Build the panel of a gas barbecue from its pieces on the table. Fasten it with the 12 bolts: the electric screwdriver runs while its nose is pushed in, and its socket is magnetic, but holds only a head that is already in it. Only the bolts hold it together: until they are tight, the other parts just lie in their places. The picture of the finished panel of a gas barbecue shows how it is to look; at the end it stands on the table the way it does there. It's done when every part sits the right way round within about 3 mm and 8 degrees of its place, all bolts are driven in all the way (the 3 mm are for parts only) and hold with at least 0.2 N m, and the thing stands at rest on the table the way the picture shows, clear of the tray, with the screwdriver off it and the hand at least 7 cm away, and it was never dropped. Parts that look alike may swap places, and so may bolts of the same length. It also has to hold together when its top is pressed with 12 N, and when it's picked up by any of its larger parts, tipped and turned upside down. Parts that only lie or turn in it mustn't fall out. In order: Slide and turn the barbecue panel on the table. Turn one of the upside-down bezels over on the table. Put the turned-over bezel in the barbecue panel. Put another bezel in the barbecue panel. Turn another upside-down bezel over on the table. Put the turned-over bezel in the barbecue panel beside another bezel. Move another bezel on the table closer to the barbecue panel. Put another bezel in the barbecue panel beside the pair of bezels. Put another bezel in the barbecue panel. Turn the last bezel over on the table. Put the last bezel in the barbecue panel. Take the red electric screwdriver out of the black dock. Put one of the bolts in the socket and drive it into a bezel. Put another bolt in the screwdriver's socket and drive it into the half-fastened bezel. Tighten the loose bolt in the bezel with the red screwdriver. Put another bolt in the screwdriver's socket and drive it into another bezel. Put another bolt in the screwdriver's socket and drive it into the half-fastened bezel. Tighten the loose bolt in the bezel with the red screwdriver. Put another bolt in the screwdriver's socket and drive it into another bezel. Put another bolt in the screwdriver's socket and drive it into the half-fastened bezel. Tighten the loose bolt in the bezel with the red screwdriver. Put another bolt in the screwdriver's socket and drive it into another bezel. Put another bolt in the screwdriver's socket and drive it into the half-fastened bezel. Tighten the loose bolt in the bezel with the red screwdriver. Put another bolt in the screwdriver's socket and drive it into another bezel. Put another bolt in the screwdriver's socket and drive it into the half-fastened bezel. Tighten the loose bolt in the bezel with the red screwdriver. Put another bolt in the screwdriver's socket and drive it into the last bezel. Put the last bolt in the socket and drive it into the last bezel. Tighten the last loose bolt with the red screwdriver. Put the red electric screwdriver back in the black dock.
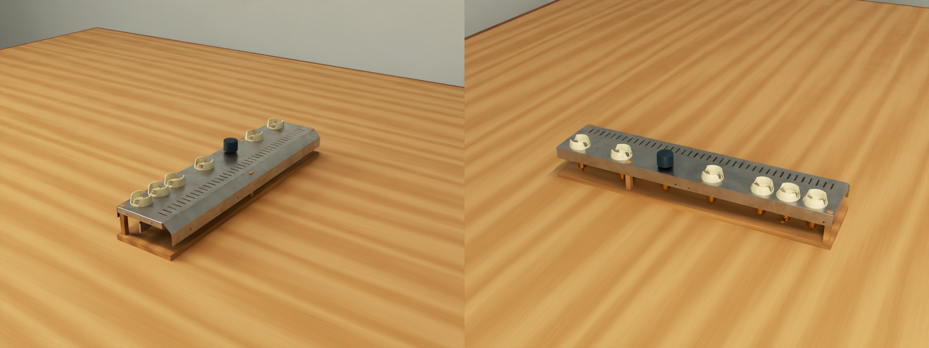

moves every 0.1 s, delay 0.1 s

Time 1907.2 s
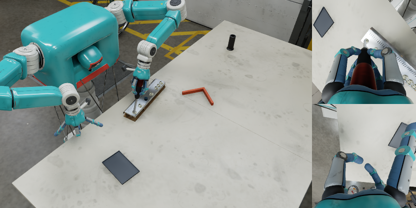C544 R422738451500600501526501403010t500488611i597500608m500512611r407500611e359661424 L482735512479591464421506561022t500519621i518500622m500483622r482500621e529668591

Li468501478r532501477
L500499501500500500500i468501478r532501477
L500498501i468501478r532501477
L500495502i468501478r532501477
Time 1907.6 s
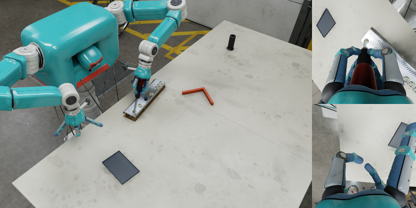C544 R422738451500600501526501403010t500488611i597500608m500512611r407500611e359661424 L483736513477589461421507561022t500519621i518500622m500483622r482500621e530670595

L500491503i468501478r532501477
L501486503500500500500i468501478r532501477
L502482504i468501478r532501477
L506479509501498501500i468501478r532501477
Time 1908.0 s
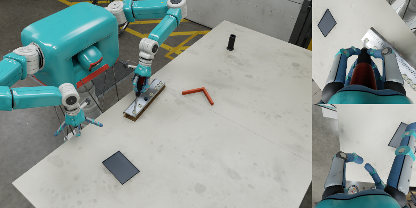C544 R422738451500600501526501403010t500488611i597500608m500512611r407500611e359661424 L483732514477589461421506561022t500519621i518500622m500483622r482500621e530668596

L510478516501496501500i468501478r532501477
L515480525501493502500i468501478r532501477
L519484533502490504500i468501478r532501477e498489542
L522488538503488505500i468501478r532501477
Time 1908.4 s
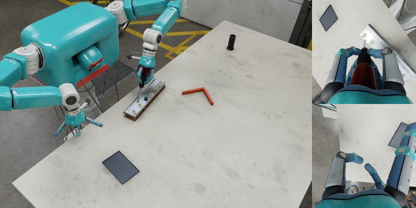C544 R422738451500600501526501403010t500488611i597500608m500512611r407500611e359661424 L489724523478589461416503554022t500519621i518500622m500483622r482500621e529664606

L524490540503488505500i468501478r532501477
L526492541503487505500i468501478r532501477
L526491542503487505500i468501478r532501477
L525493543504487505500i468501478r532501477
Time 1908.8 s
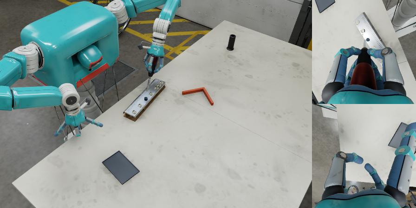C544 R422738451500600501526501403010t500488611i597500608m500512611r407500611e359660424 L500721540479589460407494537022t500519621i518500622m500483622r482500621e526661628

L525495543504487505500i468501478r532501477
L526496543503487505500i468501478r532501477
L526496542503487505500i468501478r532501477
L526498542503487505500i468501478r532501477
